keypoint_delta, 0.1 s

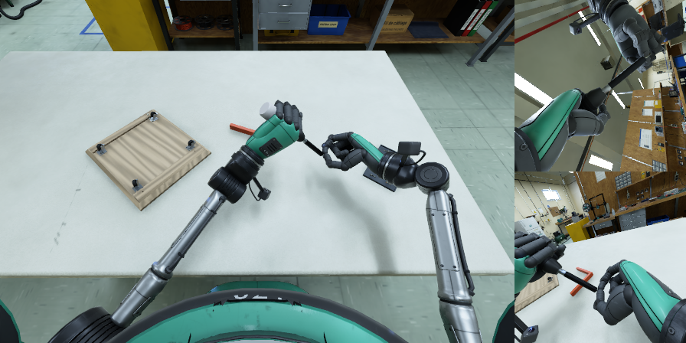R 160 436 328, -83 55 8, 5 -7 100, 0, tips 18 41 105, 20 54 108, 7 45 62, -10 43 56, -22 42 51. L 72 331 387, 22 -8 97, -78 58 23, 0, tips 35 -64 102, 20 -38 67, 5 -36 67, -9 -33 63, -22 -31 61. Base. Head 0 52. Camera 562, 0 84 54, 100 0 0

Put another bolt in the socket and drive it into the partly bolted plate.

R500500500t501506496i500494497m500500500r500500500l500500500 L499499500502501500502501500t500498500i501492487m500491493r499491493l501492489 B500500500 E500500
